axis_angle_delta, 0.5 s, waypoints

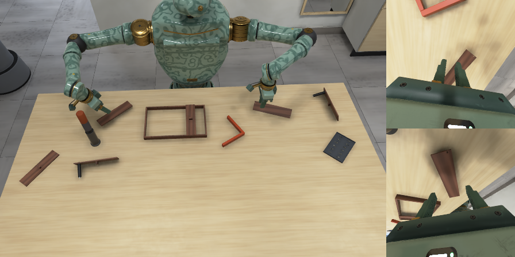R 400 -444 97, -27 32 -91, -76 -65 0, 70. L 435 329 121, 0 0 -100, -100 0 0, 22. Base. Camera 1322 -23 1190, -58 1 -82, 4 100 -1

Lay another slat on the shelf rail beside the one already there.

right position: -2.3 3.3 -7.9; rotation: -0.09 0.26 0.96 0.6
left position: 0.0 0.0 0.0; rotation: 0.85 0.41 0.34 0.1
